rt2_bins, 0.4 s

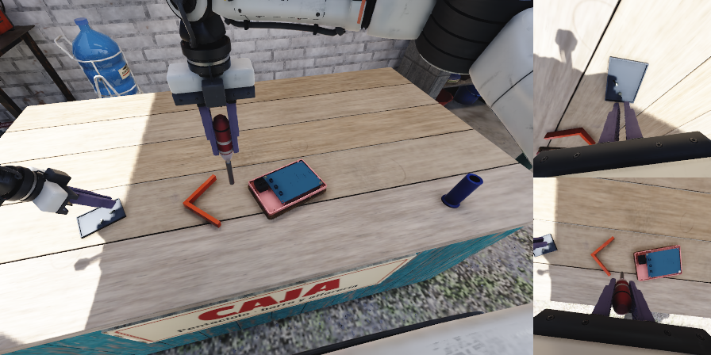R 513 -1 244, 1 0 -100, 0 -100 0, 30. L 578 347 46, 32 -34 -88, 72 69 -1, 11. Base. Camera 146 -15 560, 64 -13 -76, -20 -98 0

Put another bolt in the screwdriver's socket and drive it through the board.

0 128 128 128 128 128 128 254 128 128 121 128 128 128 233 128 128 128
